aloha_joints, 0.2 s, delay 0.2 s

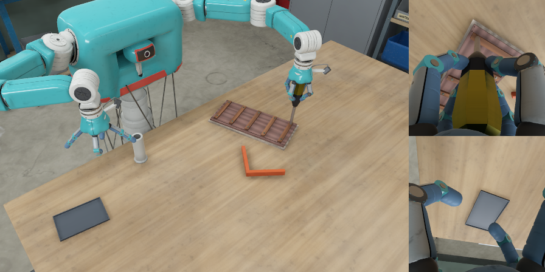R joints 72 82 -55 119 -80 94 -91, 397 -330 180, 0 0 -100, 83 -56 0, 46, tips 0 -30 111, 96 0 109, 0 29 111, -96 0 109. L joints 86 53 -71 60 -87 92 29, 602 339 153, 1 0 -100, 100 8 1, 26, tips 0 22 120, 21 0 121, 0 -18 120, -19 0 120. Torso joints 358. Base. Camera 1157 -585 903, -55 48 -68, 66 75 0
[1.498, 0.924, -1.238, 1.040, -1.520, 1.605, 0.512, 0.21, 0.000, 0.022, 0.120, 0.021, 0.000, 0.121, 0.000, -0.018, 0.120, -0.019, 0.000, 0.120, 1.259, 1.429, -0.958, 2.081, -1.395, 1.646, -1.593, 0.36, 0.000, -0.030, 0.111, 0.096, 0.000, 0.109, 0.000, 0.029, 0.111, -0.096, 0.000, 0.109, 0.358, 0.000, 0.000, 0.000]

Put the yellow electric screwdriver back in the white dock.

[1.489, 0.919, -1.242, 1.036, -1.522, 1.601, 0.509, 0.09, 0.000, -0.003, 0.104, -0.016, 0.004, 0.094, -0.001, 0.015, 0.096, 0.017, 0.004, 0.092, 1.260, 1.426, -0.958, 2.079, -1.396, 1.648, -1.593, 0.36, 0.000, -0.030, 0.111, 0.096, 0.000, 0.109, 0.000, 0.029, 0.111, -0.096, 0.000, 0.109, 0.358, 0.000, 0.000, 0.000]
